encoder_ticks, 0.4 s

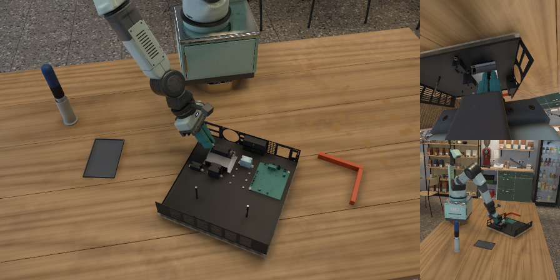R joints 56 58 35 129 18 0 70, 371 -82 71, 25 42 -87, -85 53 1, 6. Camera 1050 -164 892, -64 8 -76, 15 99 -2
2689,2707,2449,3517,2248,2053,2839,6

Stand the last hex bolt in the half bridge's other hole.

2688,2713,2448,3516,2247,2049,2838,7
